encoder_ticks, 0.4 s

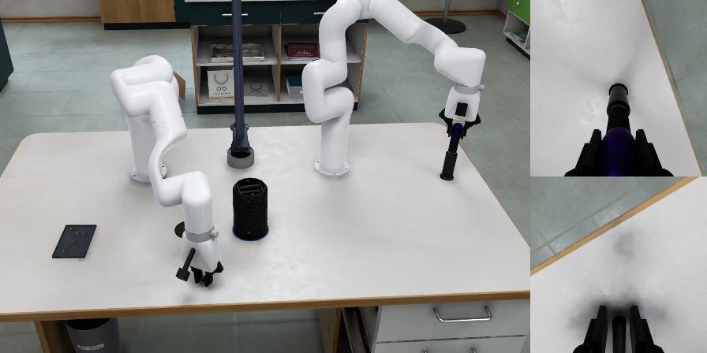R joints 18 40 3 95 -2 45 51, 624 -119 28, 0 0 -100, -48 -87 0, 23. L joints -32 -13 -44 133 -11 56 -95, 142 731 190, 0 0 -100, 42 91 0, 35. Camera 1772 -24 1119, -83 5 -56, 6 100 0
2254,2501,2080,3127,2020,2565,2629,23,1678,1905,1547,3561,1928,2690,968,35

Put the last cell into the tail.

2254,2501,2080,3127,2021,2565,2629,0,1678,1905,1547,3561,1928,2690,967,0
